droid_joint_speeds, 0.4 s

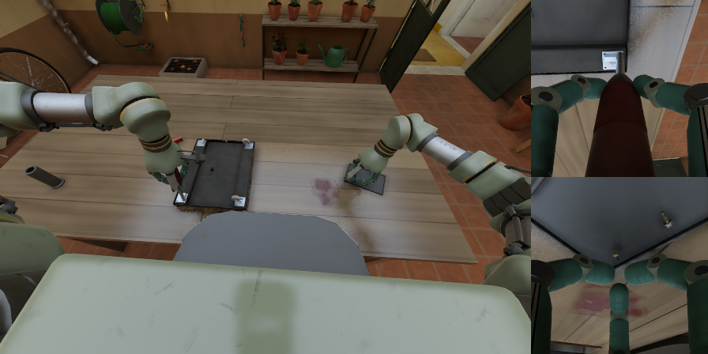R joints 59 52 -70 87 -122 99 0, 475 -310 784, -14 24 -96, -99 -1 14, 11, tips 0 -13 133, 12 7 132, -12 7 133. L joints 101 58 -108 133 -124 107 -109, 344 287 921, -8 13 -99, -86 -51 0, 25, tips 0 22 145, 15 -11 144, -18 -8 144. Torso joints 349. Base. Camera 95 5 1369, 53 4 -85, 7 -100 0

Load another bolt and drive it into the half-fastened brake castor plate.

[0.00, 0.00, 0.00, 0.00, 0.00, 0.00, 0.00, 0.92, 0.000, 0.000, 0.000, 0.000, 0.000, 0.000, 0.000, 0.000, 0.000, -0.03, 0.38, 0.07, 0.14, 0.02, -0.24, -0.12, 0.93, 0.000, 0.000, 0.000, 0.000, 0.000, 0.000, 0.000, 0.000, 0.000, 0.000, 0.000, 0.000, 0.000]
